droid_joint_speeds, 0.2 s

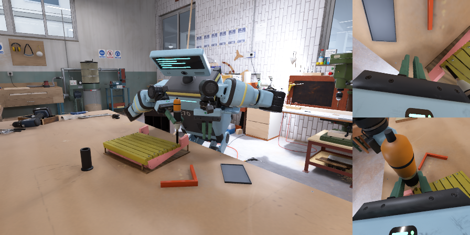R joints 108 3 -59 95 -114 64 7, 522 187 941, 22 80 -55, 97 -26 0, 34. L joints 133 61 -83 108 -83 101 68, 498 327 885, 1 0 -100, 34 -94 0, 11. Torso joints 263. Base. Camera 1240 719 1153, -78 -59 -22, -60 80 0

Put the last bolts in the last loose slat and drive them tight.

[-0.01, 0.00, 0.00, 0.00, 0.00, 0.00, 0.00, 1.00, 0.00, 0.00, 0.00, 0.00, 0.00, 0.00, 0.00, 0.90, 0.000, 0.000, 0.000, 0.00]
